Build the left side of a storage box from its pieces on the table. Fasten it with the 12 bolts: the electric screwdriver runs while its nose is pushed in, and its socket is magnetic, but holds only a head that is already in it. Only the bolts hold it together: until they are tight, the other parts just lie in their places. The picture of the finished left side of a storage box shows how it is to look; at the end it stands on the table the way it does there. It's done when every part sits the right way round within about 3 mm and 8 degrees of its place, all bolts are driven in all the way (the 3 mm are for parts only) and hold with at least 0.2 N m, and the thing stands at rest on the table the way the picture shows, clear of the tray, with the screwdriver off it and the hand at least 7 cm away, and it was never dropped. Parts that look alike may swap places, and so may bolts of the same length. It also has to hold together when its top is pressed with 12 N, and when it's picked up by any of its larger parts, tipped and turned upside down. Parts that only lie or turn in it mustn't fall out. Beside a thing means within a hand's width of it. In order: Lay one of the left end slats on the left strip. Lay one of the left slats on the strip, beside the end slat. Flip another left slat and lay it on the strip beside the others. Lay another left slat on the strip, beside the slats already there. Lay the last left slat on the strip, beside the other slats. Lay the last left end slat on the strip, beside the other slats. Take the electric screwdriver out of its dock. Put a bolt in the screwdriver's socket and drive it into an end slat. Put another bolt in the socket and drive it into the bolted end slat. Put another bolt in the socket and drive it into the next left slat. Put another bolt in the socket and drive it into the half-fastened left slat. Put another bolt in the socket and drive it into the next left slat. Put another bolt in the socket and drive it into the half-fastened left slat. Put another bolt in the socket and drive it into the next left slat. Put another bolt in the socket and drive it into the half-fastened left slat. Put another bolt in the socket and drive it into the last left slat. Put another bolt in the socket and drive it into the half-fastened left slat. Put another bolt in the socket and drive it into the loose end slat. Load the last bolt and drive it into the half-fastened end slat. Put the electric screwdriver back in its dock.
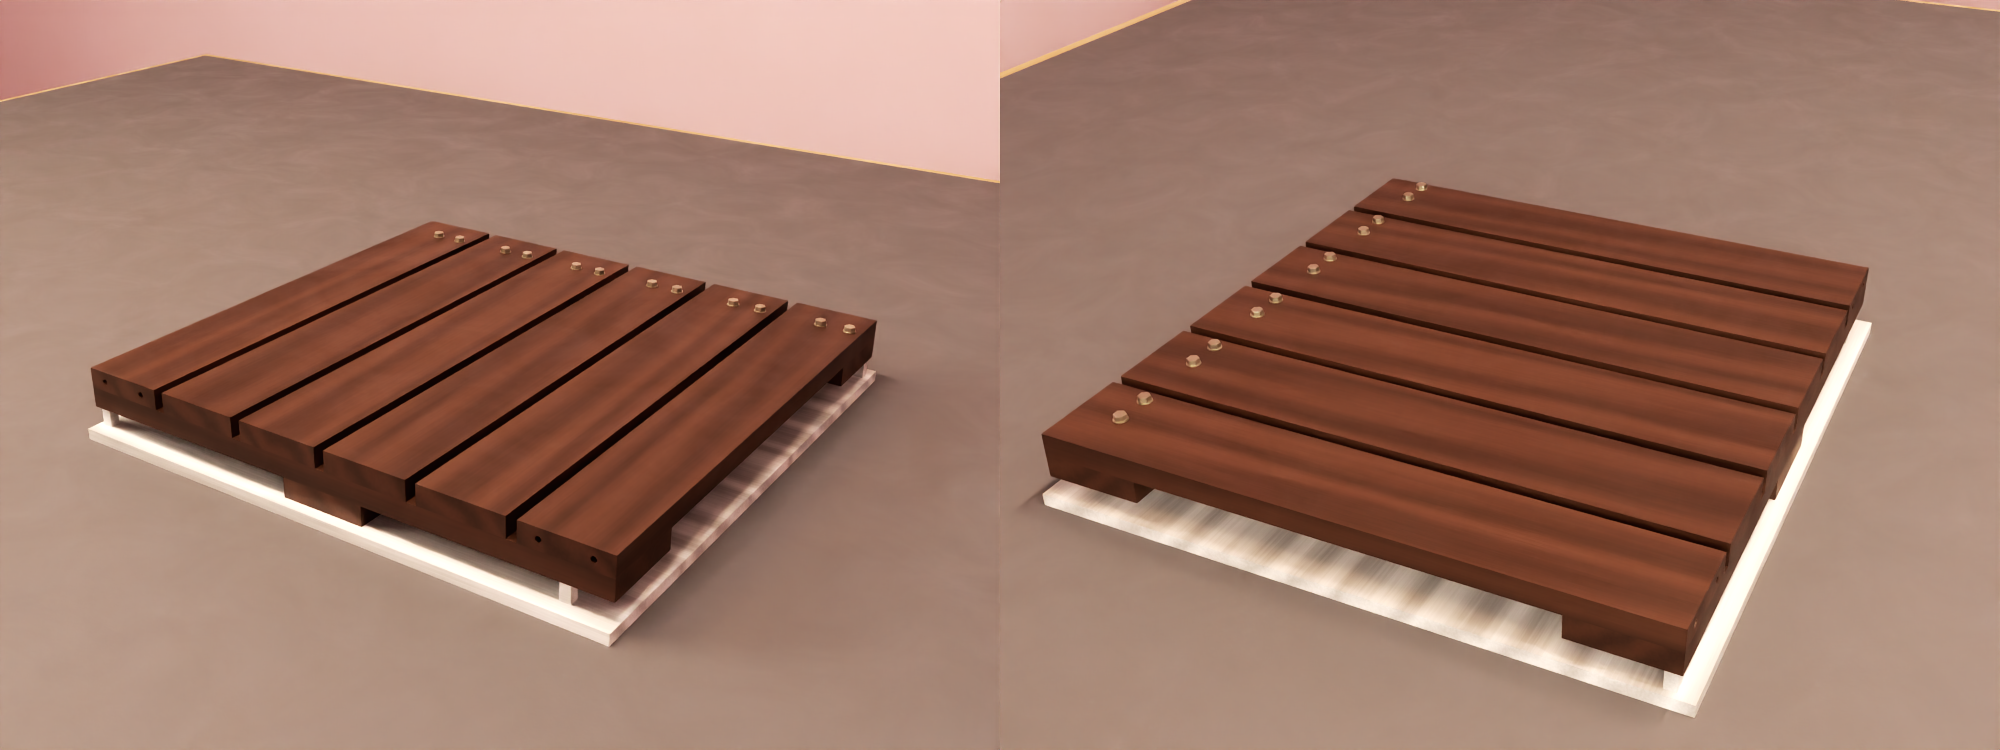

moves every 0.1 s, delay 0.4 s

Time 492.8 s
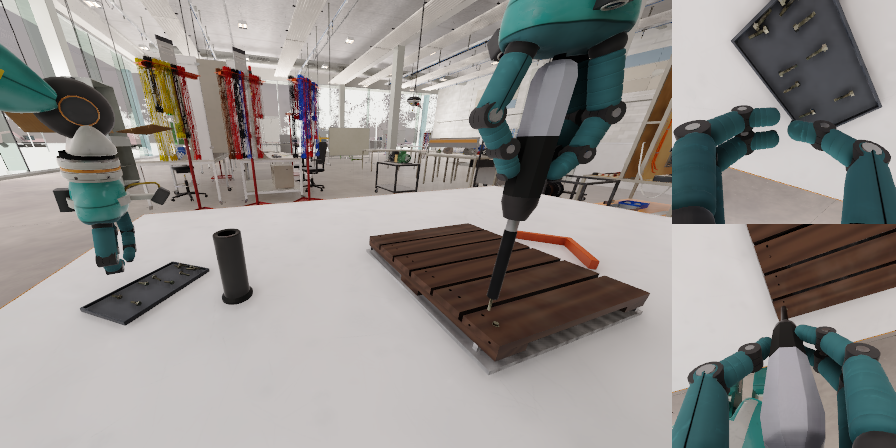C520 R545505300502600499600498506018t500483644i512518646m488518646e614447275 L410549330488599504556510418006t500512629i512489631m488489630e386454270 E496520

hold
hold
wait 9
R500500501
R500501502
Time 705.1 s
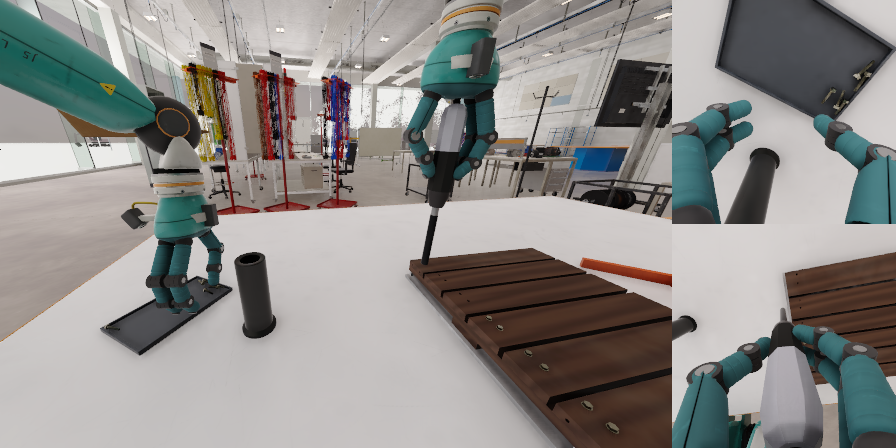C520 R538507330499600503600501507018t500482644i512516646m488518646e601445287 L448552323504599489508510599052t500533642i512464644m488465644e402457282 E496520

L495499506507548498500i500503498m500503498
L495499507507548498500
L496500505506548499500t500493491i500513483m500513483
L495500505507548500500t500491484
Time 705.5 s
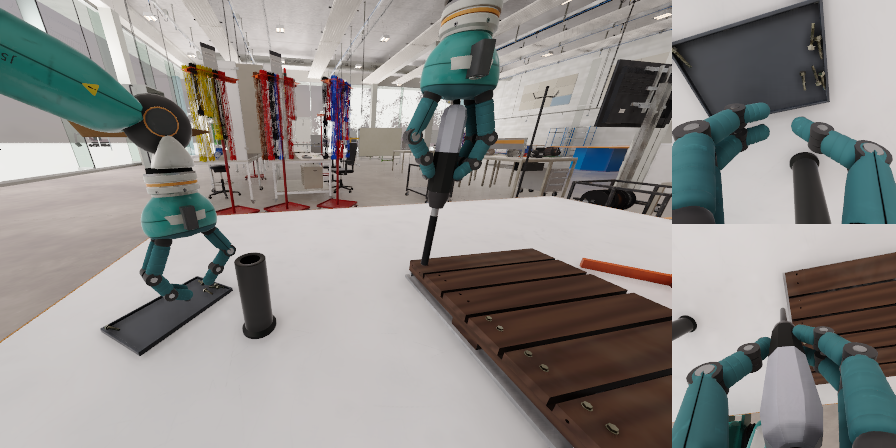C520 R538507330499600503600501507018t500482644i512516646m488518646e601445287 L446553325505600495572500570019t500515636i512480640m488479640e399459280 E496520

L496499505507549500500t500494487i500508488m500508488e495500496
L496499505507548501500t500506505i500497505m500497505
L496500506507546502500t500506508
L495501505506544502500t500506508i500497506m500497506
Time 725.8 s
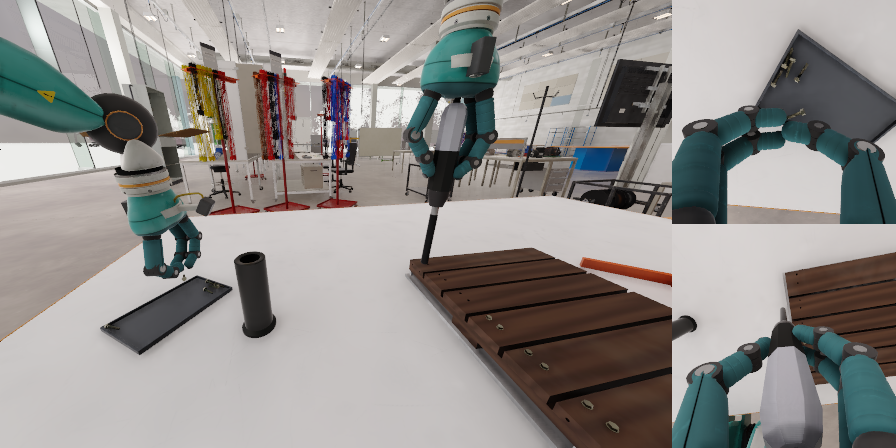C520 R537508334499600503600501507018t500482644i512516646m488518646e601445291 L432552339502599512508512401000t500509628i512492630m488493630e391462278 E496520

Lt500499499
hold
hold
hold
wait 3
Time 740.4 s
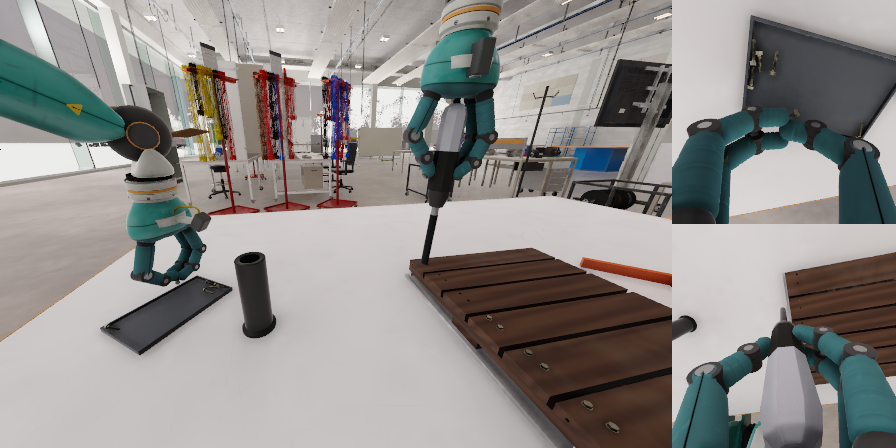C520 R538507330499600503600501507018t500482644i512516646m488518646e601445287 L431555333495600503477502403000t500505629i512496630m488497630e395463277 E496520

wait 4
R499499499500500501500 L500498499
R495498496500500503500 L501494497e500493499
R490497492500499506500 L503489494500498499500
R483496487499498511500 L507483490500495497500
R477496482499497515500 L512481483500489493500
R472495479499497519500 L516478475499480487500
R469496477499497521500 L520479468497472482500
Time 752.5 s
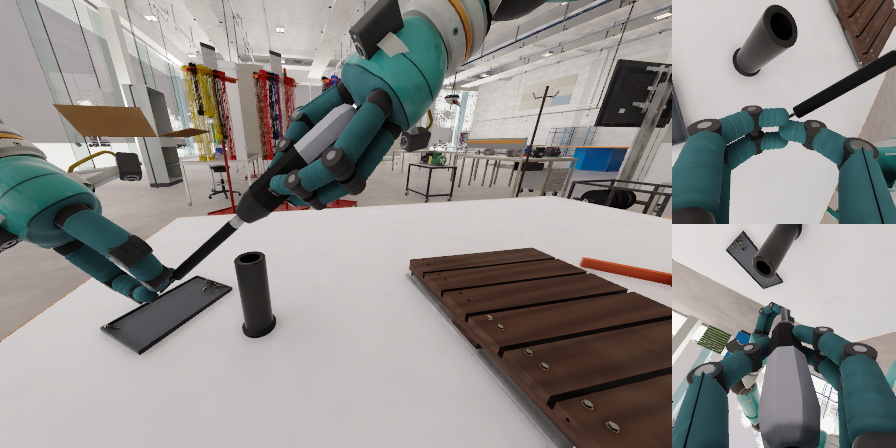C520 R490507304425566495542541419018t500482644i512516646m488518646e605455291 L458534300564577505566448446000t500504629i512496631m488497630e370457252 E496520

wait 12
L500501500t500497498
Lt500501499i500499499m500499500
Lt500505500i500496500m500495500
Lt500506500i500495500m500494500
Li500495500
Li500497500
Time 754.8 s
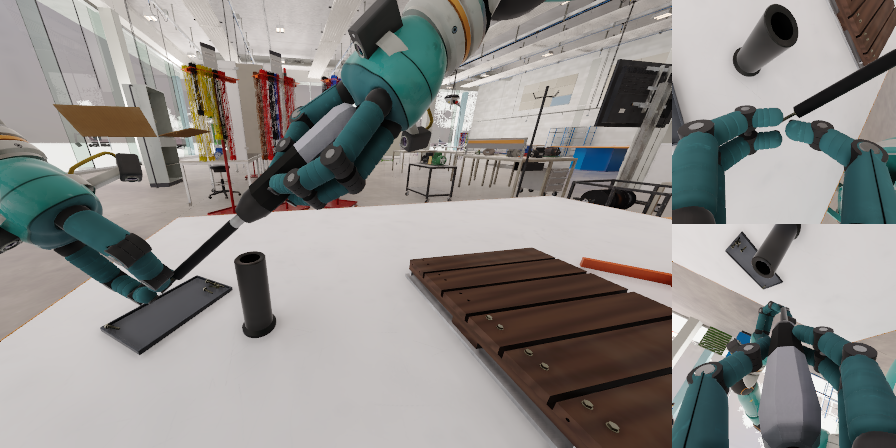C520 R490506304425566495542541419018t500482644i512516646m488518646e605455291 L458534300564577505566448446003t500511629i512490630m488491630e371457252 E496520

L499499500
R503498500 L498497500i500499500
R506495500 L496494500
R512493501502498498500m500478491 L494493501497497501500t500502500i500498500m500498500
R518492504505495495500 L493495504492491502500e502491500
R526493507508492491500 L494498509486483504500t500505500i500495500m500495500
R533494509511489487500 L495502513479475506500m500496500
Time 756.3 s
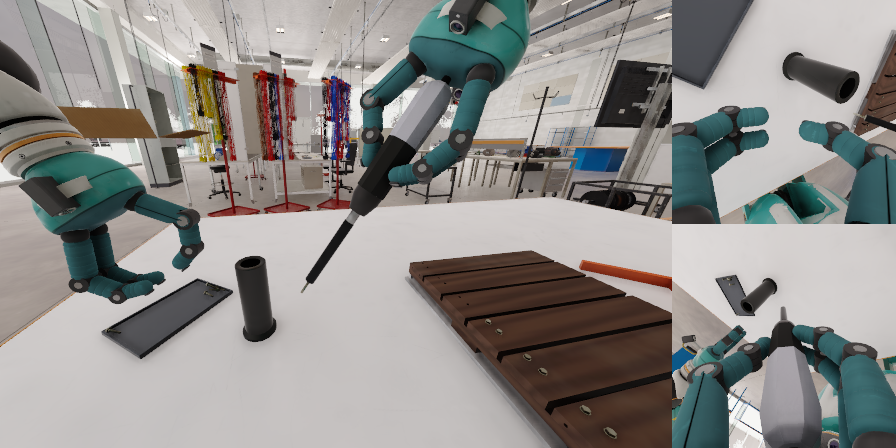C520 R516504307451587496576540449018t500482644i512516646m488518646e612448279 L453537306549587500584454529027t500523629i512478630m488478630e378452258 E496520

R535498511505481483500 L499509522484453515500t500504501
R530508509503484485500 L498516519485452515500t500506506i500494507m500494507
R521508507502489490500 L498510520489455515500t500506507i500492510m500492510
R512510503501494494500 L498508517491460514500t500507510
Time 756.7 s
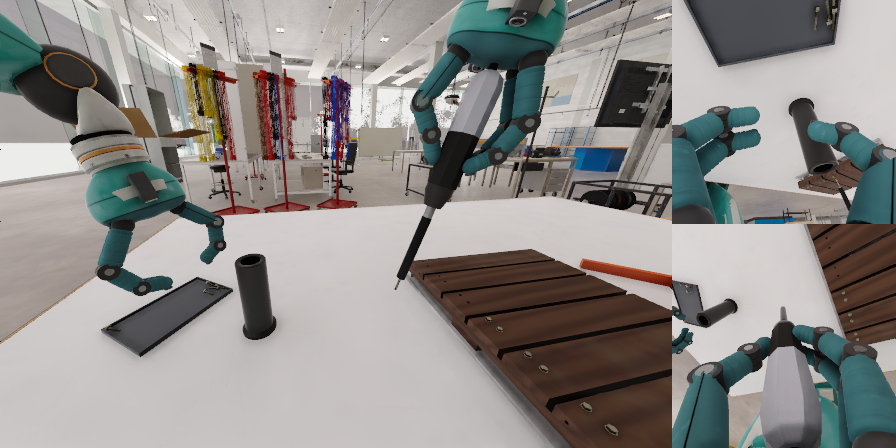C520 R534502312478598498596521480018t500482644i512516646m488518646e613444278 L451541315533594495549488586043t500531630i512471631m488471630e390447270 E496520

R505511501501497497500 L499507512494468511500t500504505i500495506m500495506
R501508500 L499504509497478507500t500503505i500498504m500497504
R500504500 L499502505498488504500e506503505
R500501500e499498501 L499501502499495502500m500500501
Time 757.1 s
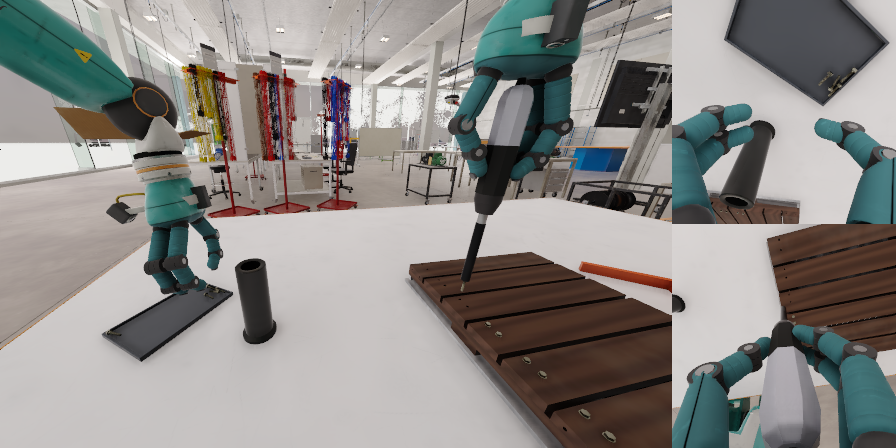C520 R547505315499600501600501504018t500482644i512516646m488518646e612444277 L450548324516598491482512598058t500538636i512462638m488462638e406446280 E496520

hold
L500496501t500501500
hold
hold
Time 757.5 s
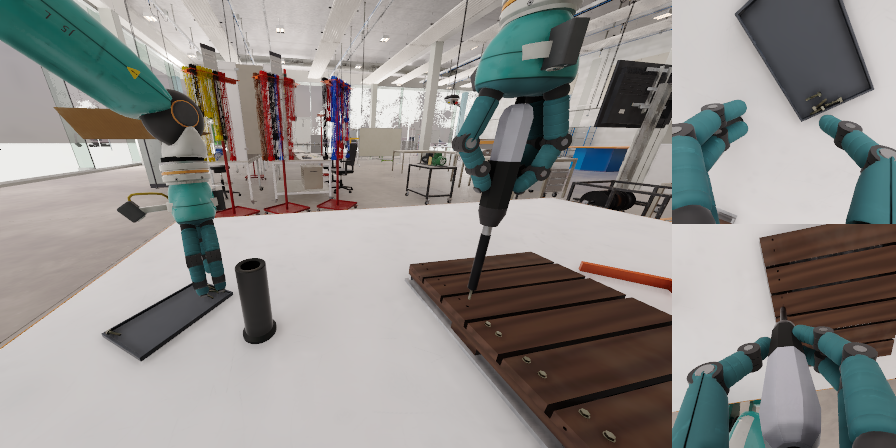C520 R548509316502600502600498507018t500482644i512516646m488518646e612446278 L450549328508599489447514584070t500543644i512457645m488456645e413447284 E496520

hold
hold
hold
hold
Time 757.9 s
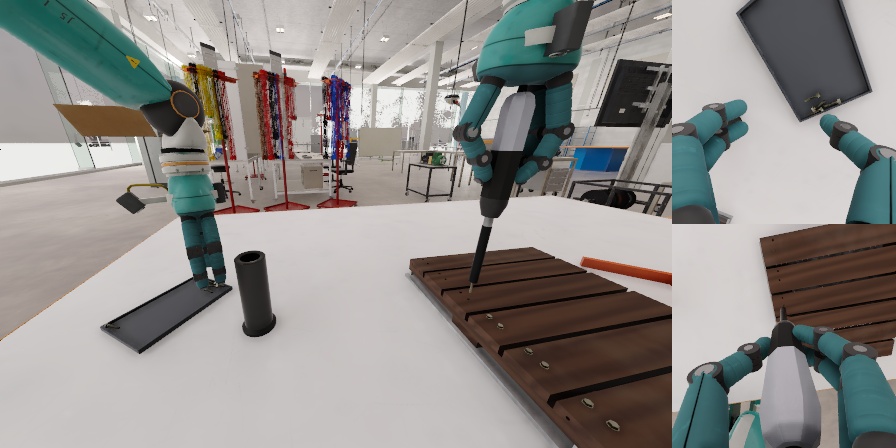C520 R548507320502600502600498507018t500482644i512516646m488518646e612443282 L449547333507599489446514583070t500544644i512457645m488457645e412445289 E496520

hold
hold
hold
hold
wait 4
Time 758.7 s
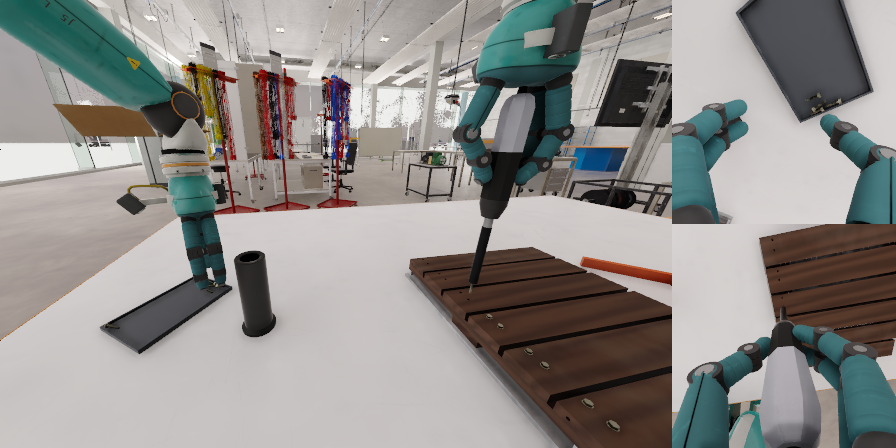C520 R548507320502600502600498507018t500482644i512516646m488518646e612443282 L449548333507599488447514583070t500544644i512457645m488457645e412445289 E496520

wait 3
Rt500527486
R500500501
R500502501
R501504501
R501504500
R501503500
R500503500
R500503500
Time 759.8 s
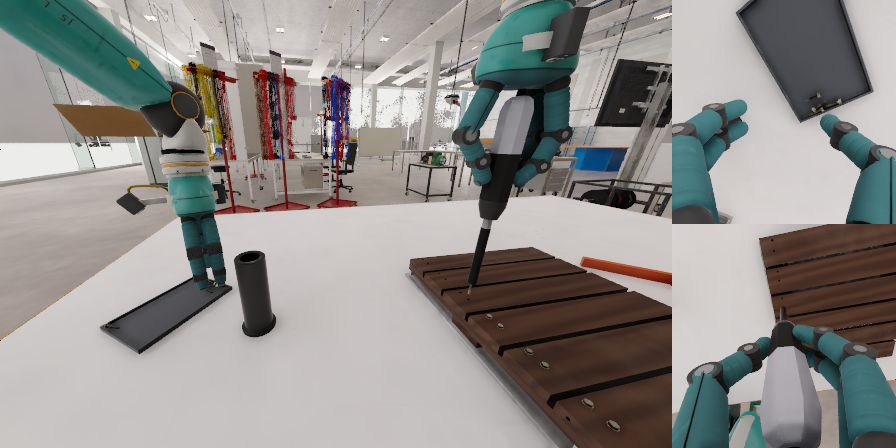C520 R548508321502600501600498507018t500482644i512516646m488518646e612443283 L449548333507599488447514583070t500544644i512457645m488457645e412445289 E496520

R499503499
R500502499
R500501500
R500500500
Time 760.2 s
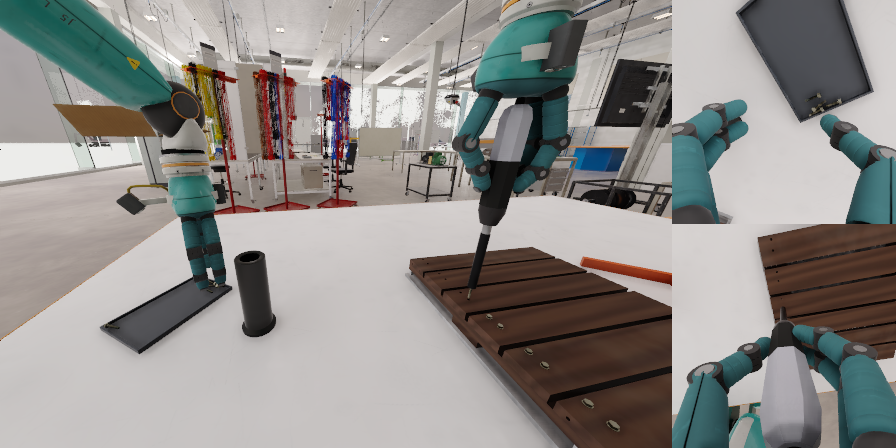C520 R548510321502600501600498507018t500482644i512516646m488518646e612444283 L449548333507599488447514583070t500544644i512457645m488457645e412445289 E496520

hold
hold
hold
hold
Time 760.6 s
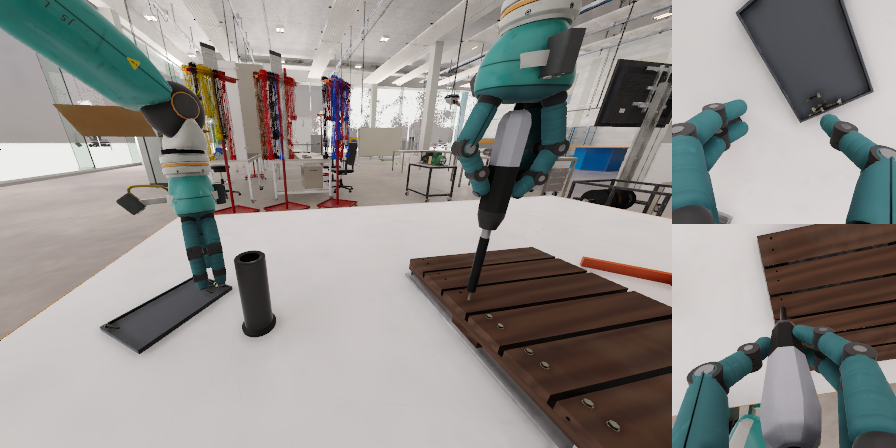C520 R548511321502600502600498507018t500482644i512516646m488518646e612445283 L449548333507599488447514583070t500544644i512457645m488457645e412445289 E496520

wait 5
R500500500t500525488i500478490m500479491
R499501500t500524489i500479491m500480492
R499503500t500523489i500480491m500481492
R500504500t500522490i500481491
R500506500t500512496i500490496m500490497
R500505499t500501500i500499500m500499500
R501504499t500499500i500501500m500501500
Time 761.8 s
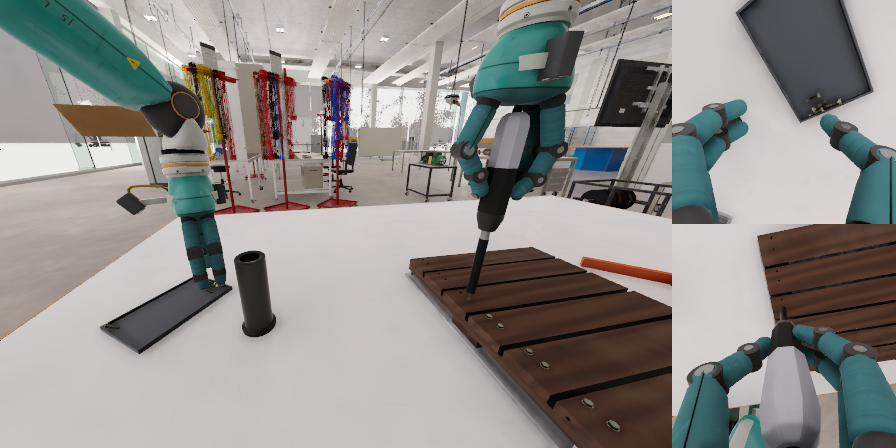C520 R548512321502600502600498507018t500481644i512516646m488518646e612445283 L449548333507599488447514583070t500544644i512457645m488457645e412445289 E496520

R501505500t500499500i500502500m500502500
R501505501
hold
Rt500500499
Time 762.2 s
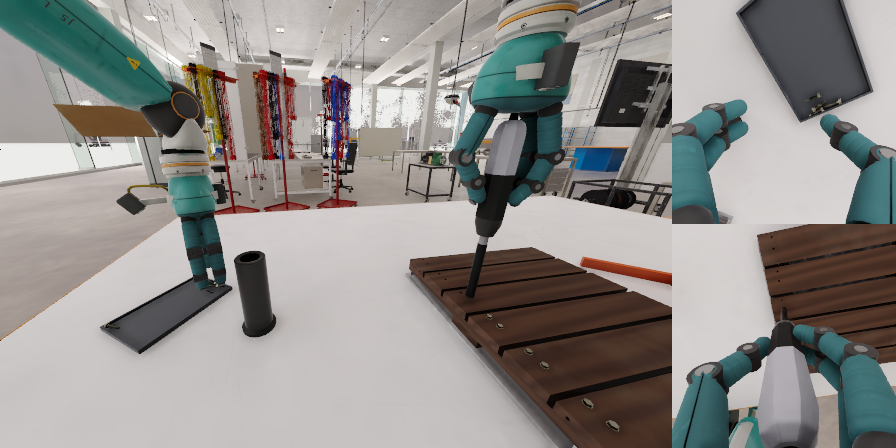C520 R548513321502600502600498507021t500480645i512517646m488519646e612446283 L449548333507599489447514583070t500544644i512457645m488457645e412445289 E496520

Rt500504499i500498500m500497500
Rt500516494i500488496m500488496
Rt500526488i500480492m500480492
Rt500529485i500478490m500478490
Rm500478491
R501503499t500528486i500479491
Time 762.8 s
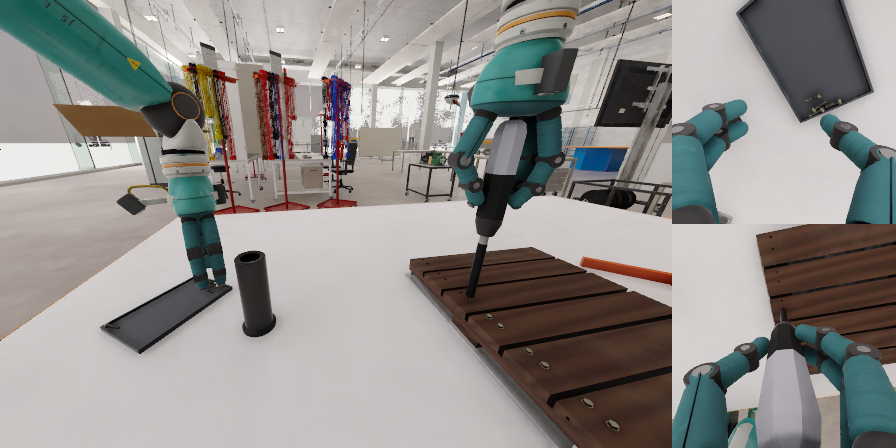C520 R548514321502600502600498507024t500479645i512519646m488521646e612446283 L449548333507599488447514583070t500544644i512457645m488457645e412445289 E496520

hold
R500504500
R500505500
R500506500
R500506500
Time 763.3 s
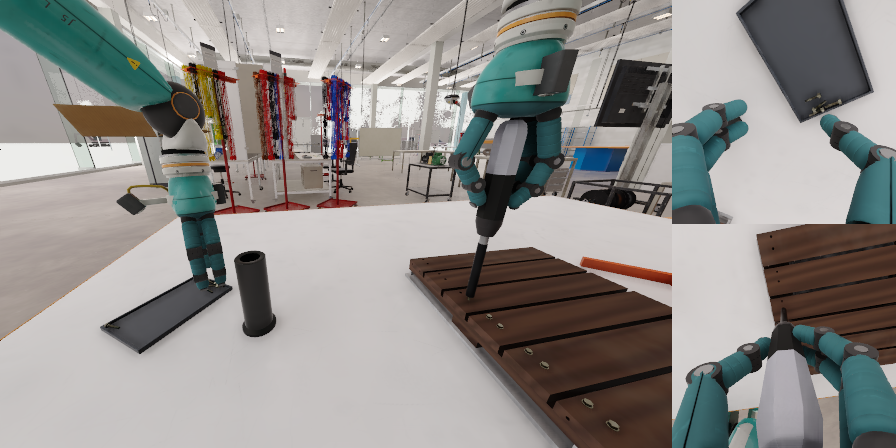C520 R548515321501600502600499507019t500482644i512516645m488519645e612446283 L449548333507599488447514583070t500544644i512457645m488457645e412445289 E496520

hold
R501505500
hold
R501505499
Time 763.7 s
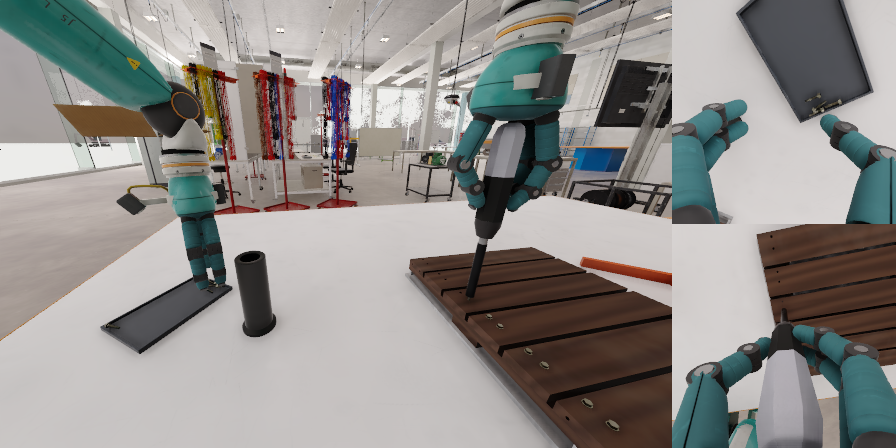C520 R548515321501600502600499507019t500482644i512516645m488519645e612447284 L449548333507599489447514583070t500544644i512457645m488457645e412445289 E496520

R501506499
hold
hold
hold
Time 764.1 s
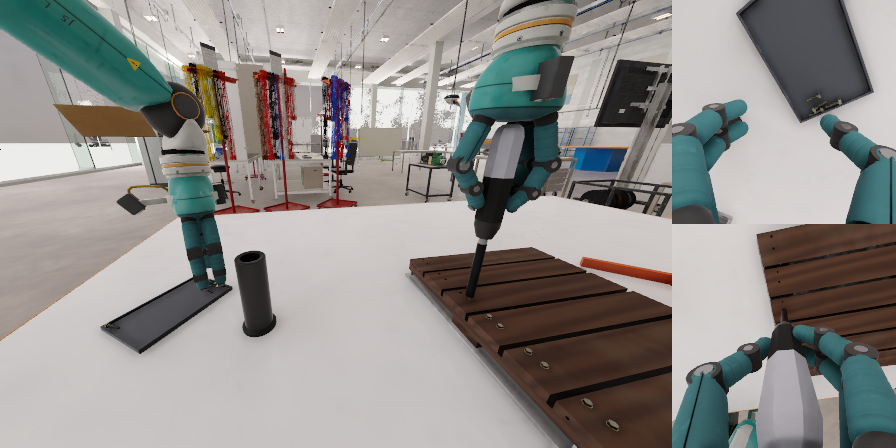C520 R548515321501600502600498507019t500482644i512516645m488519645e612447284 L449548333507599488447514583070t500544644i512457645m488457645e412445289 E496520

R501506500
hold
R501507500
hold
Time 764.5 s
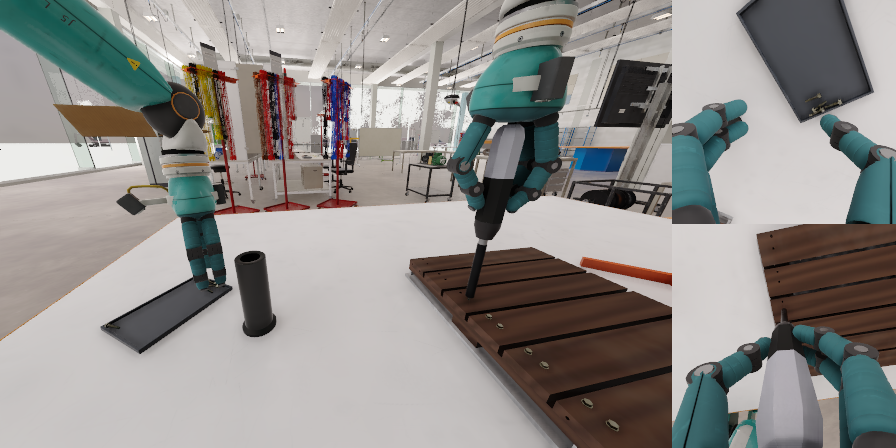C520 R548516321501600502600498507019t500482644i512516645m488519645e612447284 L449548333507599488447514583070t500544644i512457645m488457645e412445289 E496520

hold
R501507499
hold
hold
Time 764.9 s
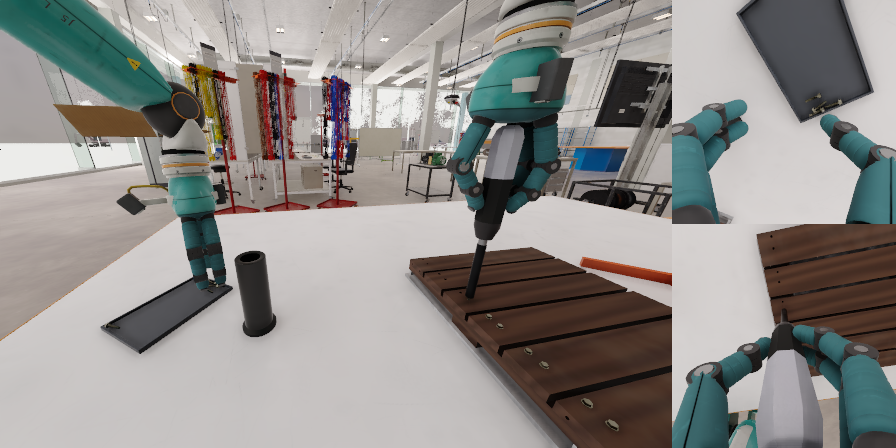C520 R548516321501600502600499507019t500482644i512516645m488519645e612447284 L449548333507599489447514583070t500544644i512457645m488457645e412445289 E496520

R501507500
hold
R501508499
hold
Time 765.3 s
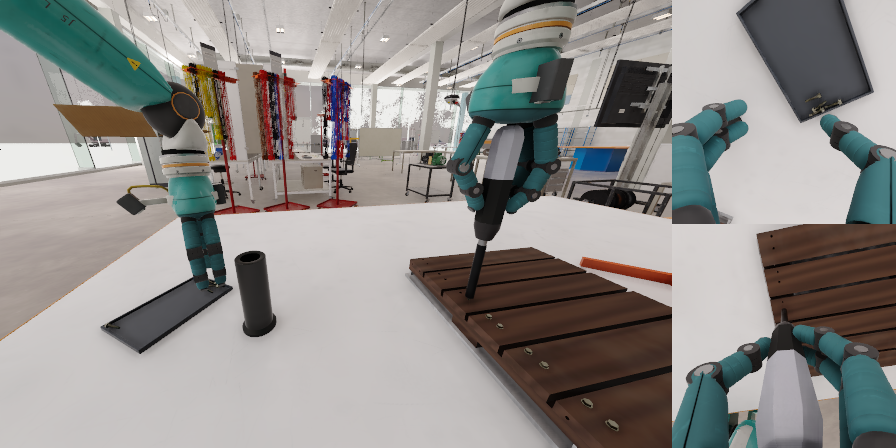C520 R548516321501600502600498507019t500482644i512516645m488519645e612447284 L449548333507599489447514583070t500544644i512457645m488457645e412445289 E496520

Rt500527487
R501508500
hold
hold
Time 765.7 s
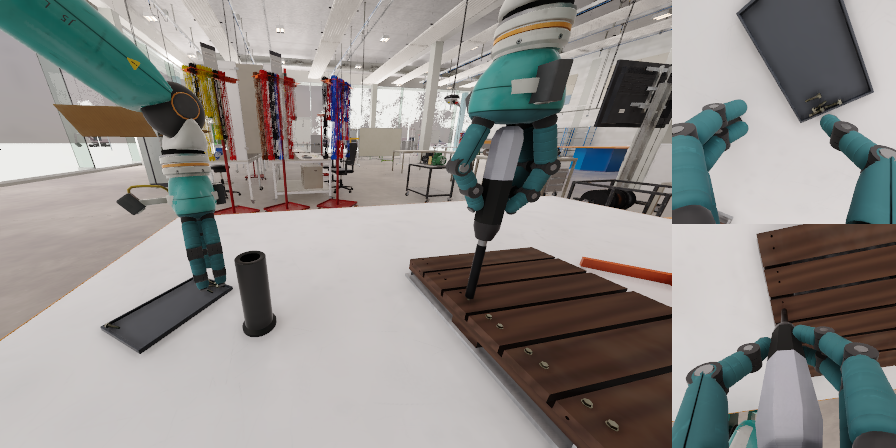C520 R548516321501600502600498507019t500482644i512516645m488519645e612447284 L449548333507599489447514583070t500544644i512457645m488457645e412445289 E496520

hold
R501508499
R502509499
hold
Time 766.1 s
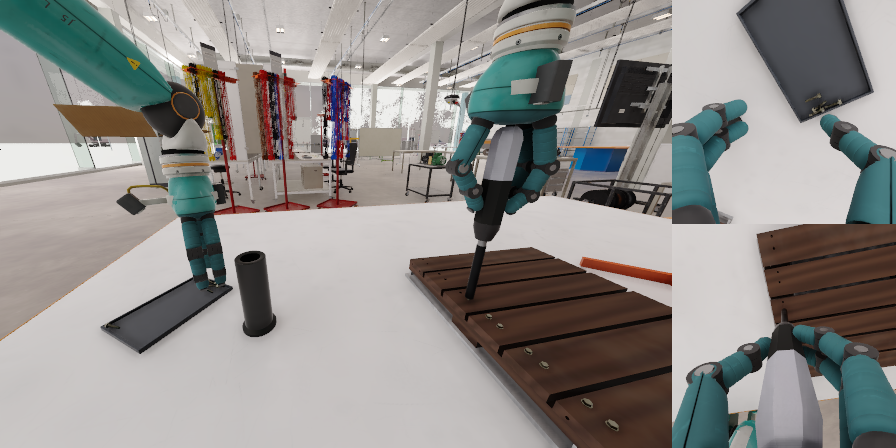C520 R548516321502600502600498507019t500482644i512516645m488519645e612447284 L449548333507599489447514583070t500544644i512457645m488457645e412445289 E496520

hold
hold
R501509499
hold
